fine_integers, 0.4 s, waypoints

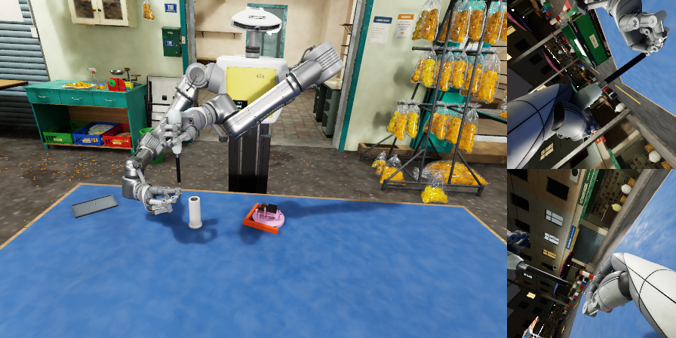R 664 -188 177, 3 98 19, 100 -2 -8, 0, tips 19 45 122, 20 55 124, 7 49 67, -11 46 60. L 727 -179 373, 100 -1 -9, 2 99 13, 0, tips 19 -52 133, 17 -65 134, 7 -41 79, -10 -38 75. Base. Camera 1391 39 628, -90 -1 -43, -3 100 5
66396,-18845,17743,-11227,-10015,-12563,0,1871,4491,12234,1968,5508,12360,723,4874,6737,-1082,4633,6008,72747,-17921,37336,1144,16598,945,0,1883,-5165,13280,1704,-6542,13389,670,-4143,7883,-995,-3801,7455,0,0,0

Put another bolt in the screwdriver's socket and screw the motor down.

66411,-18824,17707,-11708,-9795,-12989,0,1868,5069,12026,2051,4919,12054,718,4799,6808,-1079,4551,6075,72991,-17748,34216,559,16912,1465,49,1877,-5323,13168,1708,-6391,13338,656,-4302,7536,-1007,-4136,6794,2,0,0
